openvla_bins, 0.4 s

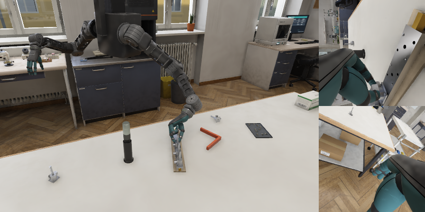R -843 -246 1422, -1 89 46, 4 46 -89, 96, tips 15 -12 123, 21 106 124, 4 106 125, -13 107 122. L 88 175 1041, 3 94 -34, 100 -2 2, 2, tips 16 -35 124, 17 -58 125, 7 -45 63, -11 -43 55. Base. Camera 685, 1 -89 -46

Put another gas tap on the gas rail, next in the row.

128 128 128 128 128 128 255 128 128 128 128 128 128 128 128 128 128 128 128 129 131 130 128 128 128 0 128 128 128 128 128 128 128 128 128 128 128 128 128 128 128
